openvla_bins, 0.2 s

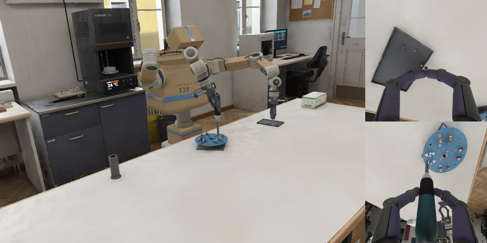R 177 -66 1516, 43 81 41, -33 -28 90, 24, tips 0 -19 145, 0 21 146. L 565 -10 1867, -1 99 14, -10 14 -99, 0, tips 0 7 130, 0 -6 130. Base. Camera 643, -7 -95 -31

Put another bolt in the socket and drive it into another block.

136 113 136 128 128 128 18 128 128 128 128 128 128 116 128 122 116 80 126 0 128 128 128 128 128 128 128 128 128
